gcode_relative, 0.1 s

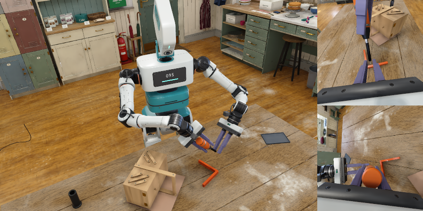R 558 67 980, 0 63 -78, 11 -77 -63, 36. L 520 141 900, 29 -61 -74, -91 -42 0, 20. Base. Camera 1415 -338 1854, -82 16 -55, 25 97 -8

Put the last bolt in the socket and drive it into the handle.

T1 G91 G1 X0.0 Y0.0 Z0.0 A0.0 B0.0 C0.0 S0.4
T2 G91 G1 X0.0 Y0.0 Z0.0 A0.0 B0.0 C0.0 S21.8
